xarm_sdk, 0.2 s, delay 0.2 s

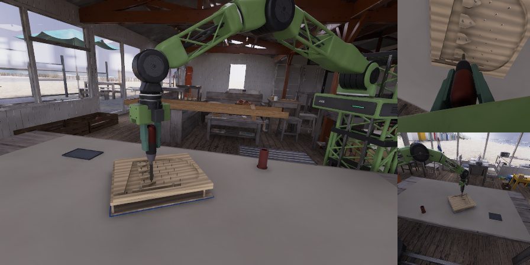R 1115 254 162, 0 1 -100, -83 -56 0, 32. Base. Camera 1117 843 379, -24 -93 -26, -97 24 5
arm.set_servo_cartesian([1114.5, 254.2, 162.5, -179.8, 0.4, -55.6])
arm.set_gripper_position(264)
base.move(0.0, 0.0, 0.0)

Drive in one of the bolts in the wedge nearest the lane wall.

arm.set_servo_cartesian([1114.5, 254.2, 158.4, -179.7, 0.6, -55.6])
arm.set_gripper_position(0)
